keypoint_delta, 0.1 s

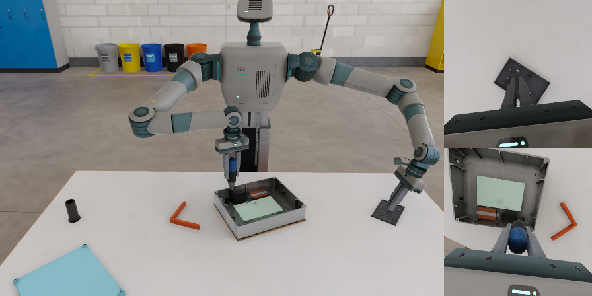R 36 735 1185, -1 100 0, -92 -1 -38, 37. L 698 856 1122, -33 94 -1, -3 0 100, 7. Base. Camera 896, 0 46 89, 100 1 0

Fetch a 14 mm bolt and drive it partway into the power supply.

R499502500467500487535501515 L500500500500500504500500495 B500500500
